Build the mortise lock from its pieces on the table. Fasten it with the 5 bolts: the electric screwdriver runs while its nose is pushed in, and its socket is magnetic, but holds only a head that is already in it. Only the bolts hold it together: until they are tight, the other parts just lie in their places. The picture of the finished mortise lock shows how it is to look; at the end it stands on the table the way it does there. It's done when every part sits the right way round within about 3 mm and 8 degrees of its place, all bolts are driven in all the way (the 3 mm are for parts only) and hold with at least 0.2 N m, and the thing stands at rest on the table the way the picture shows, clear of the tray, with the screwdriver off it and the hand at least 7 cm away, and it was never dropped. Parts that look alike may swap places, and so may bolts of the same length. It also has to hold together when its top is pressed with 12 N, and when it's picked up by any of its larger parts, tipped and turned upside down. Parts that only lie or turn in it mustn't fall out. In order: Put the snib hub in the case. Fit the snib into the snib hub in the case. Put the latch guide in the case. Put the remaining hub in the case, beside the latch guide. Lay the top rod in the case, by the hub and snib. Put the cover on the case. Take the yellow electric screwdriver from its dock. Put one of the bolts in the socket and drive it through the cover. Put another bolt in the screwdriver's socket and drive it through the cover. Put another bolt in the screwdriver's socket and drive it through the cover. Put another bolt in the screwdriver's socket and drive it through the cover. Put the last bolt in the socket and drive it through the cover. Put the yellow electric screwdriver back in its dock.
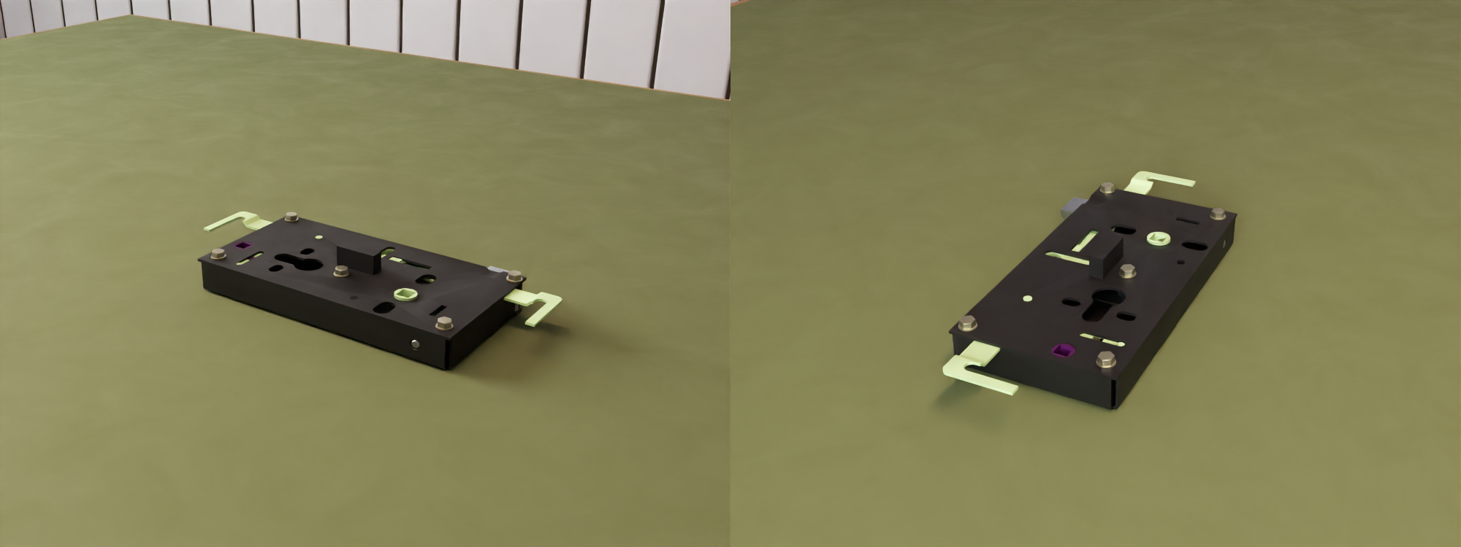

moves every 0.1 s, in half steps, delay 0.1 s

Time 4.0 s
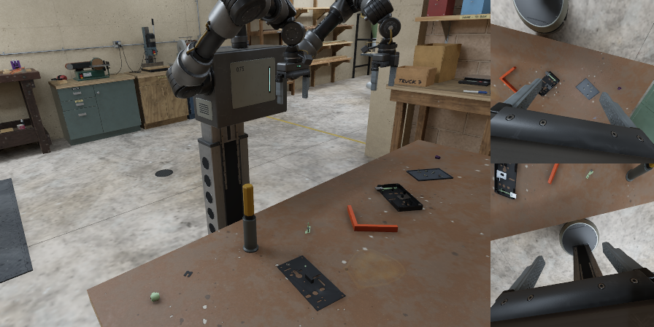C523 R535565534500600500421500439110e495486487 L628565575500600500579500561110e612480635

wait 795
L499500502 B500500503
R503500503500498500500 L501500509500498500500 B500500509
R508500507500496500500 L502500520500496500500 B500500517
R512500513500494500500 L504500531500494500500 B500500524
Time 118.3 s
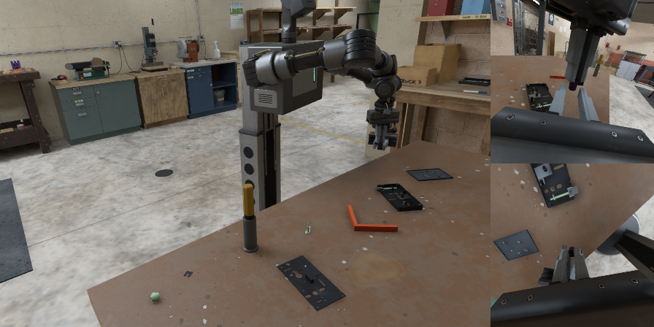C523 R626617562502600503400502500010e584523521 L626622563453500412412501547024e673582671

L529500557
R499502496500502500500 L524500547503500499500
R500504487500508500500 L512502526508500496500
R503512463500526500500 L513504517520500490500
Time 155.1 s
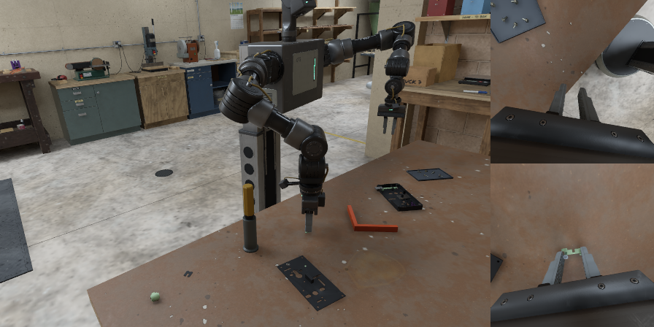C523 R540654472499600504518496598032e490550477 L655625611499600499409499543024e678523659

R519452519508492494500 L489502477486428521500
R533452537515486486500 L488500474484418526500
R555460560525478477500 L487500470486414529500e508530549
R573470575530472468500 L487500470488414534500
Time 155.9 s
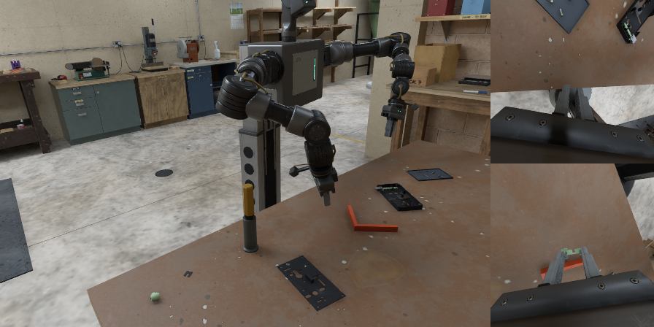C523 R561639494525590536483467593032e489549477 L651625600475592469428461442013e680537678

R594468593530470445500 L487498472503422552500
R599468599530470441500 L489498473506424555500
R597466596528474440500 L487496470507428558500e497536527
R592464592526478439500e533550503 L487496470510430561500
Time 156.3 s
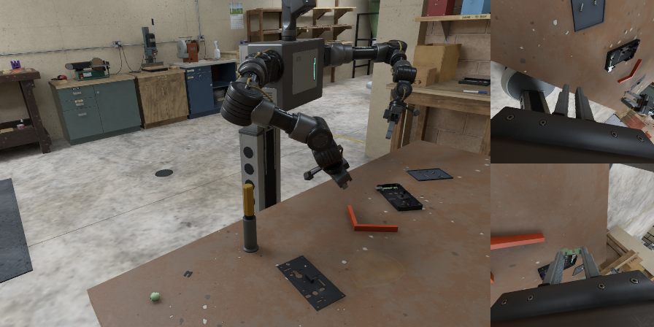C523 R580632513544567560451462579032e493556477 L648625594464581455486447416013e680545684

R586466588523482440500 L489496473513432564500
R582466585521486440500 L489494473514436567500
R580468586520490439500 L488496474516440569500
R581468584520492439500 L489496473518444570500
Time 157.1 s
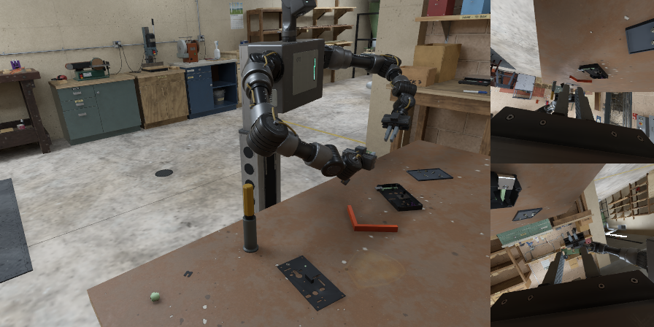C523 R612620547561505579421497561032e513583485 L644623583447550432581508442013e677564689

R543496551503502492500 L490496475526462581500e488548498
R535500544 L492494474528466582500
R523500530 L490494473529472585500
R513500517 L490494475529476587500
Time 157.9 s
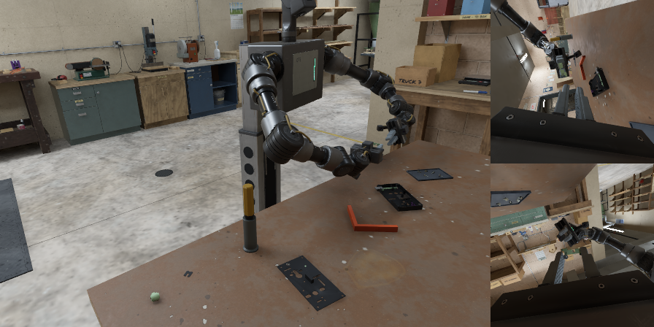C523 R621619558562500579421500562032e521587488 L640621573439511422525597494013e669586686

L477496464517496548500
L469498457509498529500
L466496454
L466500458501500503500
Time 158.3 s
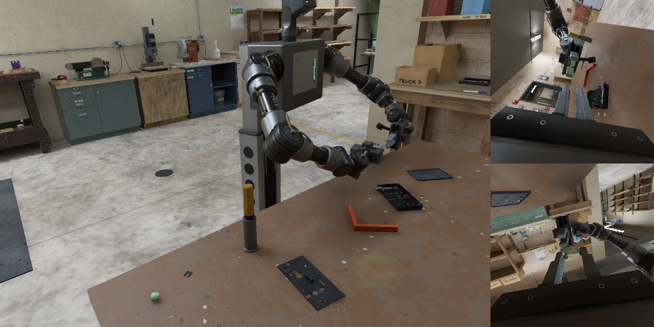C523 R621619558562500579421500562032e521587488 L635620565438500421494600504013e665593679

L477500470
L486500485
hold
hold
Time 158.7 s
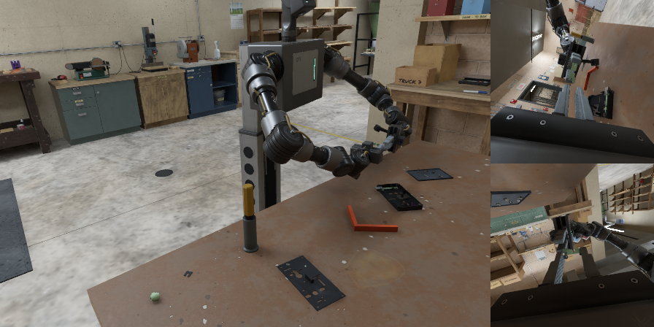C523 R621619558562500579421500562032e521587488 L631620559438500421494600505013e664595676

L500500500
hold
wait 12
L497500497
L493502491502500501500
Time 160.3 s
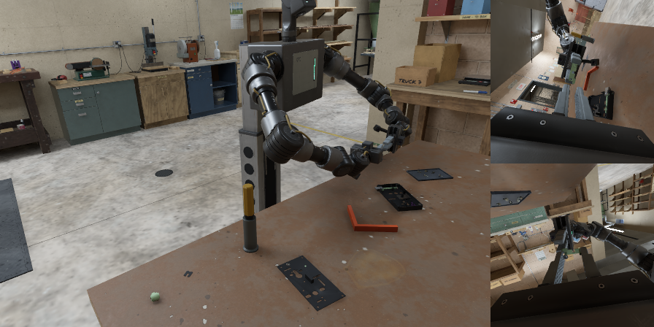C523 R621619558562500579421500562032e521587488 L630620559439500421494600505013e664595676

L488502485503502499500
L485502482e503496480
L486500485
L491500490
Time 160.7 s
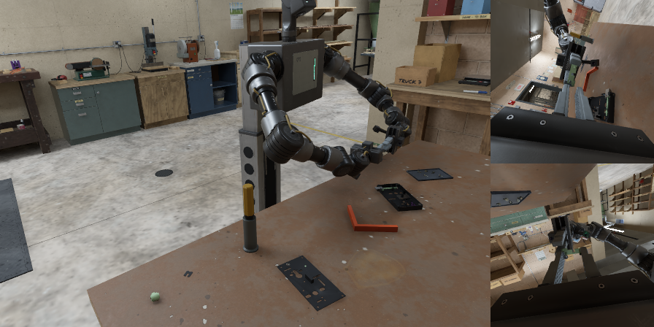C523 R621619558562500579421500562032e521587488 L628621556438501422495600506013e665595672

L495498496
L498500499
L500500500
hold
hold
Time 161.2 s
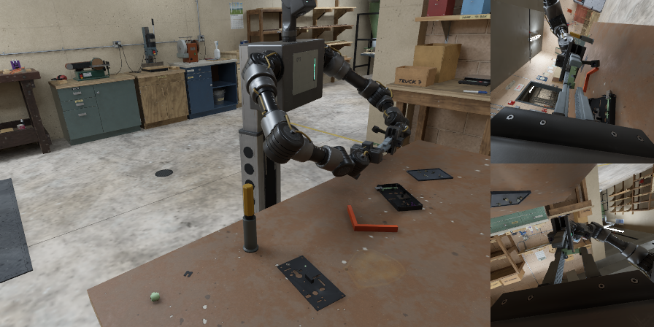C523 R621619558562500579421500562032e521587488 L627621555438501422495600506013e664595672

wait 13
L500500500500500500487
hold
hold
hold
hold
hold
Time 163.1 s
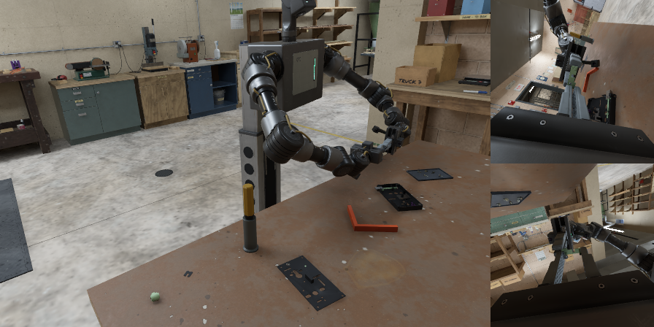C523 R621619558562500579421500562032e521587488 L627621555438501422495600506004e664595672

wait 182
R500500500500500500514
R500500500500500500511
hold
hold
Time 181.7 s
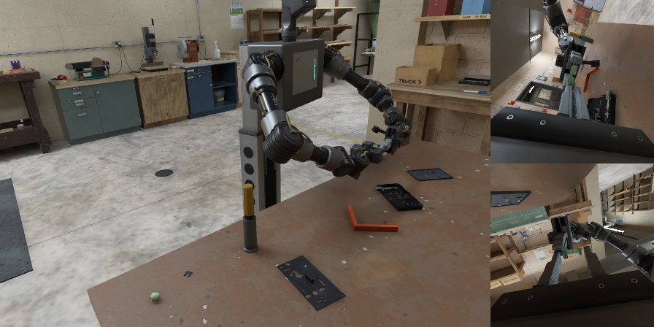C523 R621619558562500579421500562043e521587488 L627621555438501422495600506004e664595672

hold
R498498499
R497498497
R488500485
R478500471
R465500456
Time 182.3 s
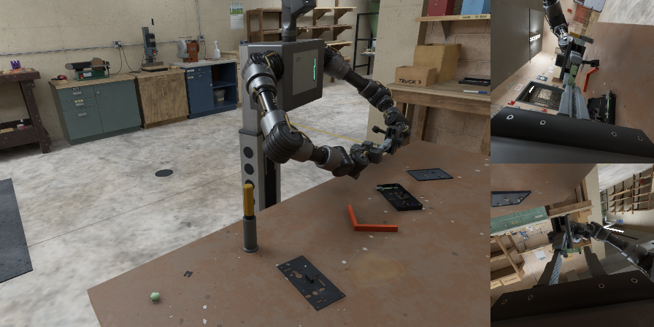C523 R621619557562500579421500562043e520587488 L627621555438501422495600506004e664595672

R459500449
R468498463497500501500 L501500503499500496500
R485494482494500504500 L506500508500500489500
R491484490482498515500 L518502521498502470500
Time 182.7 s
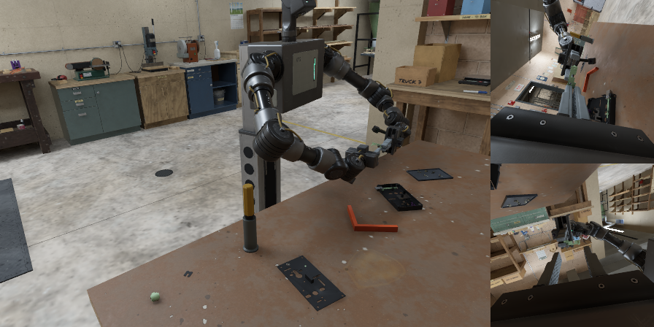C523 R613619548562502578422500562043e512582485 L627621556438502422497600506004e665594672

R486474486467498527500 L528506533497506450500
R478464479454500534500 L534506542497508437500
R470460472447500541500 L535508544496512433500
R466456469444498544500e514368473 L540508548498518429500
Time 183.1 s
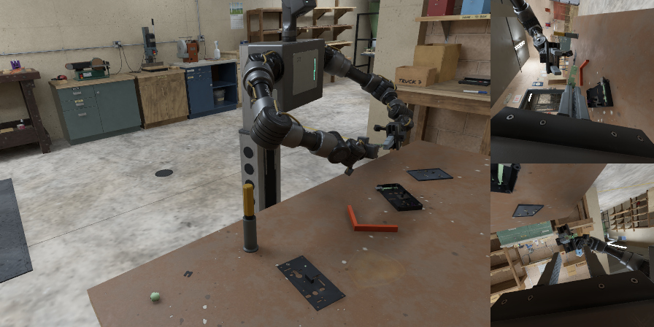C523 R611614546560526576421500562043e511569479 L632622561439519423525597503004e670585676

R467456467444498544500 L545508552498524423500e535408515
R471458468449500541500 L549508558498530421500
R472460471452500538500 L549506558500536422500
R468458470450500539500 L548506557503540425500
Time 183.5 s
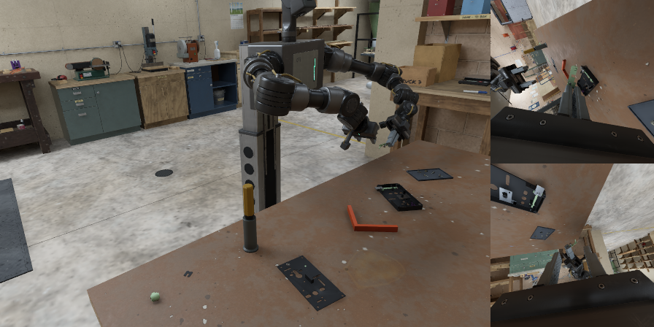C523 R604604538544571556421500562043e518539476 L642624573447552433575566491004e678564680

R465452466447498543500 L549506558507544428500
R464448464445500546500e590364545 L551506560508550431500
R466446465445500546500 L551506560511554434500
R468450465450500539500 L551504560514558437500e506424470
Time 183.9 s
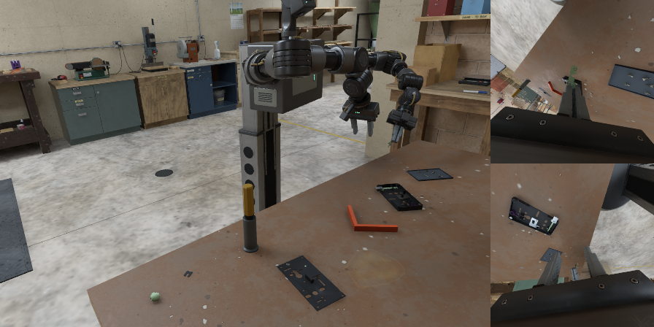C523 R597595531520595525421500562043e533514484 L653625585461577450591524465004e680549679

R470458470459500532500e561398566 L551504560517560440500
R476474479475500523500e536424553 L551502560522562444500e501432460
R485488488487500512500 L549502560524564449500
R496494494e507478515 L548496555526562458500
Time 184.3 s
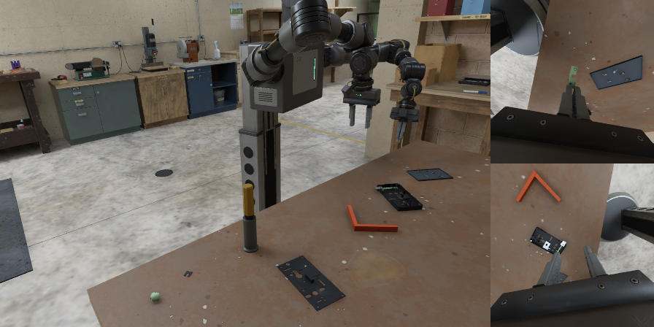C523 R591588526501600501421500562043e541499493 L663626598480594473572496430004e680536673

L544500550525556464500
L541498546523548472500
L537500545520538480500
L526500535513524488500
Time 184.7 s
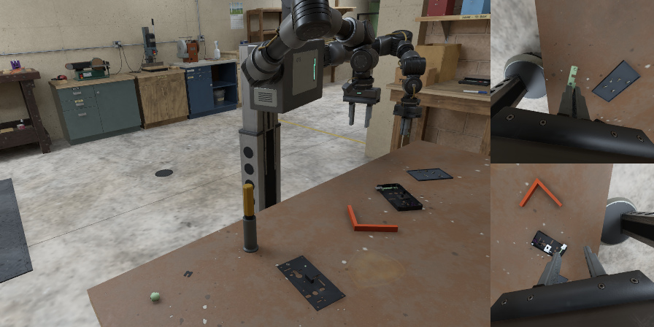C523 R591587525500600500421500562043e541498494 L672625608496600494540496408004e680529667

R499500502 L514500520506510494500
L506500508
hold
L500500500500500500500
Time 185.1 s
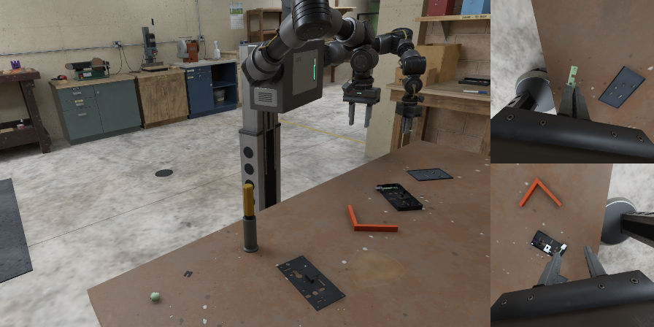C523 R591587525500600500421500562043e541498494 L675625612500600498533498406004e679528667

hold
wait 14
B500500502
R504500501 L501500504 B500500507
R513500507500496500500 L503500516500498500500 B500500515
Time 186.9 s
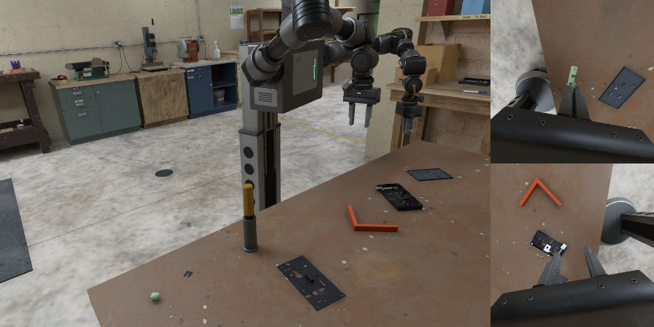C523 R592588526501600500421500561043e543498494 L675625613500600498533498406004e679528669

R521500514499494502500 L504500529500494500500 B500500523
R527498520499492502500 L504500537500492500500 B500500531
R527498520500492500500 L503500539500492500500 B500500538
R525500519500492500500 L501500539500494500500e497496533 B500500545
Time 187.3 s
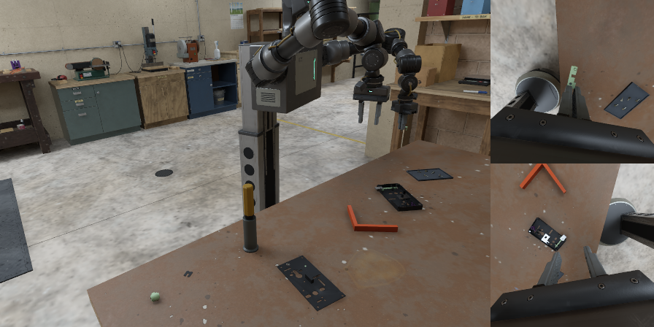C523 R604587533500600500414500552043e554498497 L676625629500600499544499410004e677529681

R521500518500494500500 L498500535500494500500 B500500551
R520500520500494500500 L497500531500494500500 B500500557
R519500519500494500500 L496500530500494500500 B500500562
R517500519498494499500 L496500530500494500500 B500500567
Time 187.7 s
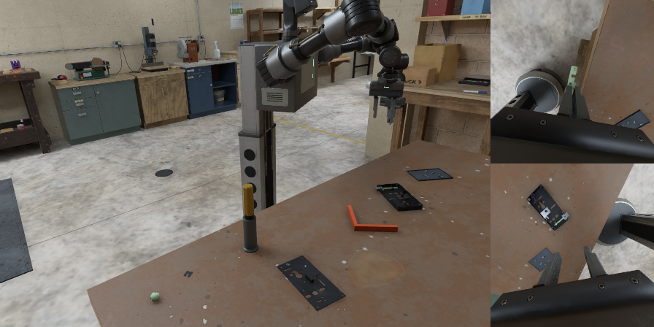C523 R625588553499600500405499530043e586498510 L673625663501600499564499423004e661528718

R515498518499496497500 L494500528500494500500 B500500571
R511498517501496498500 L492498523500496500500 B500500575
R507498515500496500500 L491498520500496500500 B500500578
R506500513500496500500 L490498516500496500500 B500500581
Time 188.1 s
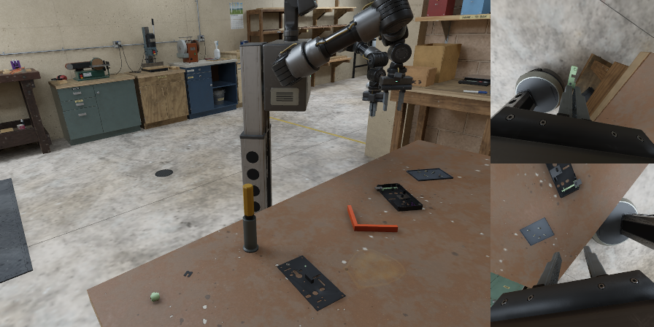C523 R642588580500600500400500504043e614498529 L660625699501600499581499442004e636529749

R504500512500496500500 L491500514500496500500 B500500582
R503500510 L494500511 B500500582
R501498504 L496500505 B500500583
R499498502 B500500582
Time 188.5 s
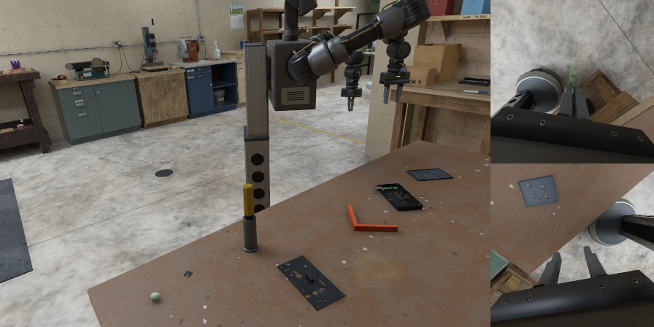C523 R652588607500600500402500481043e633498548 L641625727501600499593498463004e610529768

R498498499 B500500580
R498500495 L501498496 B500500578
R499500491500502500500 L505498493 B500500575
R500500489 L510498491500502500500 B500500572
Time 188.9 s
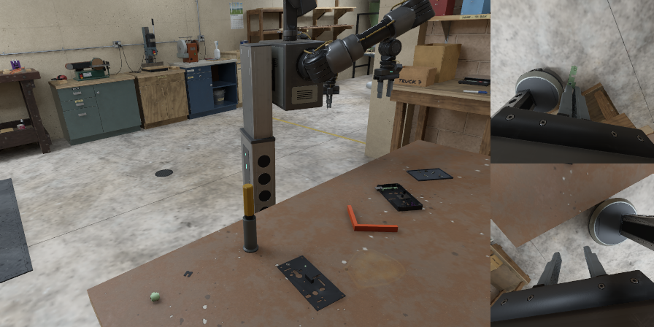C523 R654587637500600500409500458043e650498575 L615625751501600499599498486004e575529783

R501500485500504500500 L512500489500504500500 B500500567
R502500482 L517500489500504500500 B500500562
R503500480500504500500 L519500488500504500500 B500500556
R504500478500506500500 L524498487500506500500 B500500550
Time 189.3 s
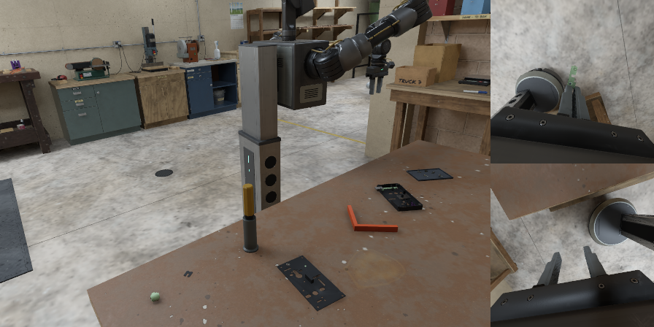C523 R651587660500600500419500441043e661498602 L591625764502600499600498505004e540529788

R505500474500506500500 L526498488500506500500 B500500544
R508500473500506500500 L527500489500506500500 B500500536
R508500471500506500500 L532500488500506500500 B500500529
R508500471500506500500 L534498487502506501500e538492488 B500500522
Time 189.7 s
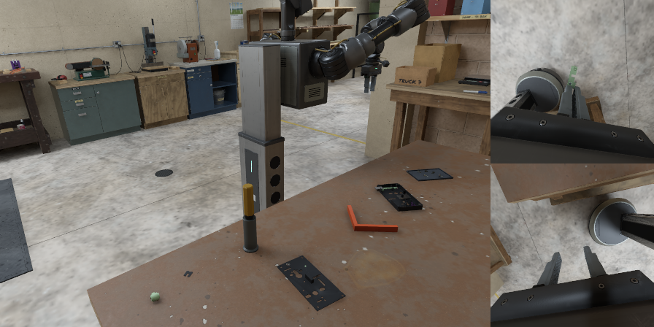C523 R648587668500600500423500436043e665498611 L581625768501600499599499512004e530529787

R508500471502508501500e504496470 L535498485500508500500 B500500514
R509500469502508501500 L535498485500508500500 B500500507
R510498467500508500500 L533498486500508500500 B496500502
R508500473 L527500489 B488500499
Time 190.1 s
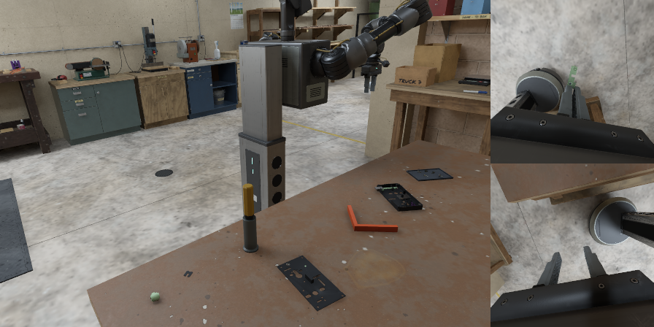C523 R649588666500600500422500437043e667498610 L583625767501600499599499510004e531528784

R503498480500504500500 L518498492501504498500 B478500499
R496496486 L507496492 B469500500
B460500500
B452500500
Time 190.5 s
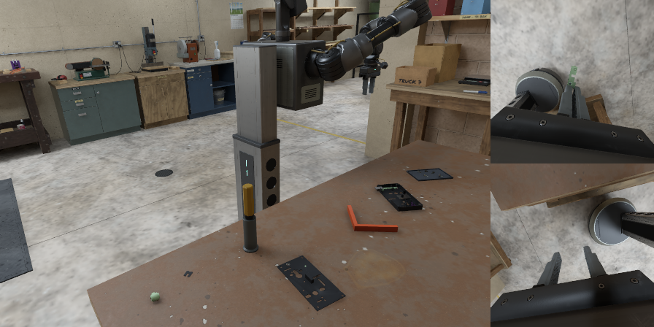C523 R639588655500600500421500439043e657498599 L576625758502600499600498508004e524528775

B446500500
R500500500 L498500499 B440500500
B436500500
B433500501
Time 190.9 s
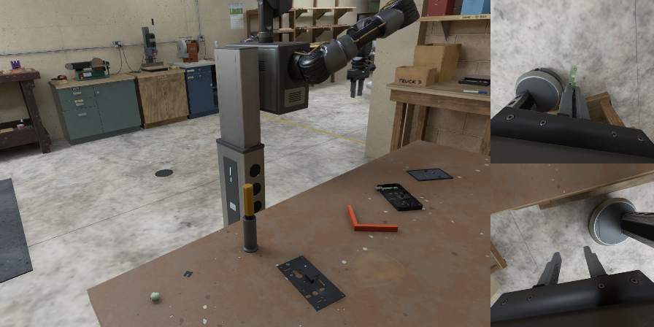C523 R619588640500600500421500439043e637498584 L556626742502600499600498508004e503528760

B433500501
B433500500
B434500500
B437500500
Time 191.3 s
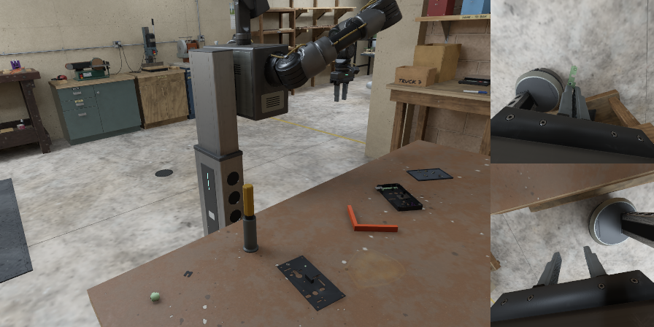C523 R596588622500600500421500439043e614498566 L532625724502600499600498508004e480528742

B442500500
B449500500
B456500500
L504502501499500502500 B463500500
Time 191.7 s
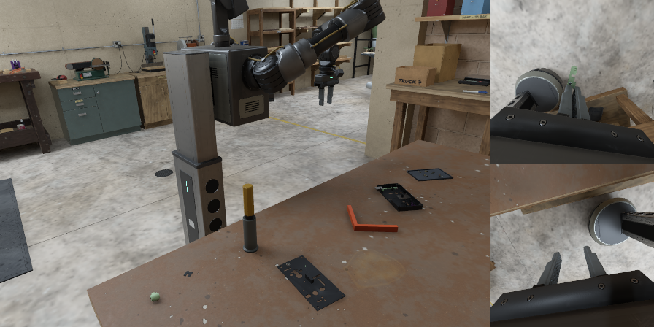C523 R579587608500600500421500439043e599498555 L515625711502600500600498508004e465528731

B472500500
B482500500
B492500500
B498500498
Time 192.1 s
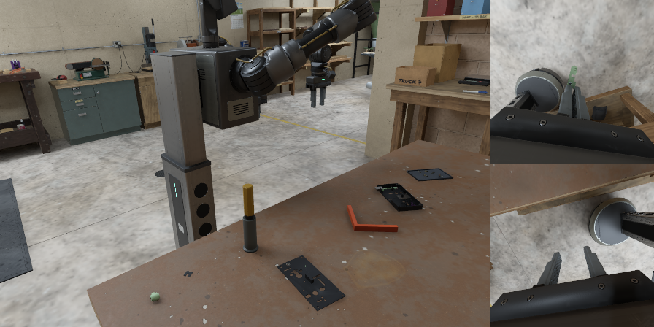C523 R570587602500600500421500439043e589498546 L507625704502600500600498508004e455528722

R505502498500502500500 L510504501500502500500 B501500492
R505500487500504500500 L517502495500504500500 B501500485
R505498474500506500500 L524498487500506500500 B500500478
R504500470500506500500 L528496482500506500500 B500500471
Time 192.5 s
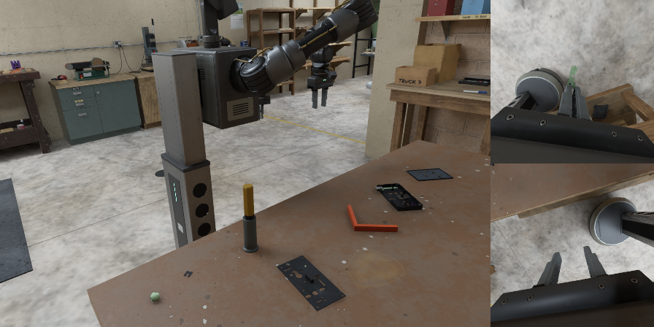C523 R572587595500600500417500444043e588498539 L515626702502600499600498502004e463528721

R504500470500506500500 L530498481500506500500 B500500465
R506500472500506500500 L529500485502506501500 B500500459
R504500476500506500500 L526500486502506501500 B500500454
R501500475500506500500 L525498483500506500500 B500500448
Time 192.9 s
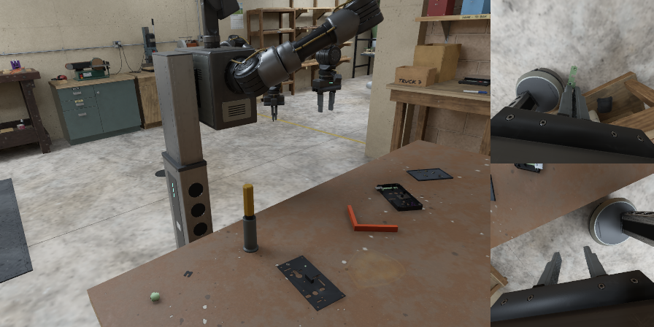C523 R575587575500600500409500458043e583499517 L536625689501600499599499486004e487528715

R499500474500506500500 L521498482500506500500 B500500443
R498500476500506500500 L519500481 B500500438
R497500478500504500500 L519500483500504500500 B500500434
R498500480500504500500 L517500483500504500500 B500500430
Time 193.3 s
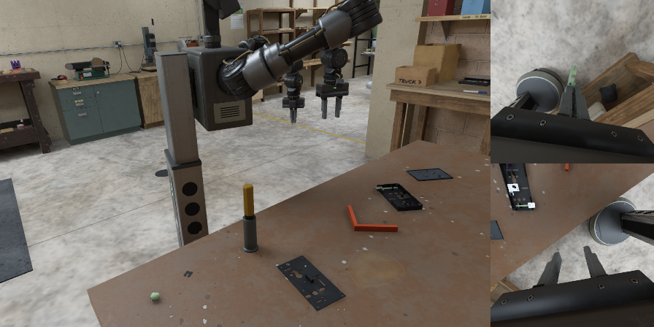C523 R573588548500600500402500479043e570499489 L560625668501600499593499464004e517528703

R496498482500504500500 L512498483501506498500 B500500426
R493498483500504500500 L510498482 B500500423
R493500485500504500500 L507498486500504500500 B500500421
R494500487 L507500487 B500500419
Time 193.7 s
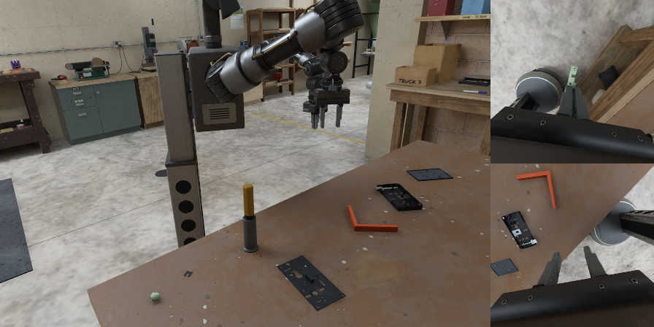C523 R562587517500600500400500506043e546500461 L582625636501600499581499441004e548529681

R494500492500502500500 L503500491500502500500 B500500418
R496500494 L503500492 B500500416
R495500496 L502498494 B500500417
L501498496 B500500416
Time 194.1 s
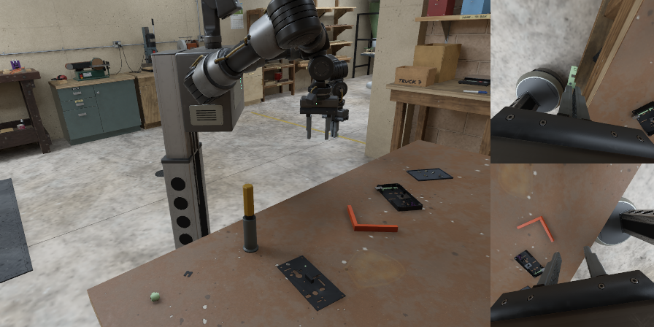C523 R544588490500600500405500531043e514500439 L594625600500600499563499422004e573529651

B500500417
L497500501 B500500419
R501498503 L499500504 B500500419
R503498503 L500500506 B500500422
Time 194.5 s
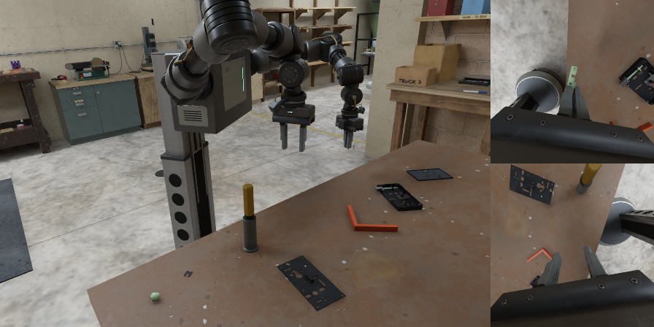C523 R521588470500600500416500554043e480500428 L597625564500600499541499409004e590529619

R507500505 L500500511 B500500425
R508500507500498500500 L501500515500498500500e500492513 B500500430
R512500508500496500500 L502500518500496500500 B500500432
R514498509500496500500 L503498516 B500500436
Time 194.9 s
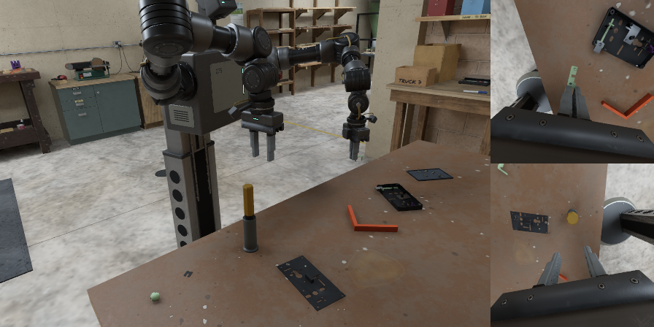C523 R500588458500600500429500570043e450500426 L593625535500600499522499402004e597528590

R514498507500496500500 L505498517500496500500 B500500441
R517500506500496500500 L505500521498496499500 B500500447
R519500507500496500500e523492508 L508500524498494499500 B500500453
R523498508500494500500 L510500527 B500500457
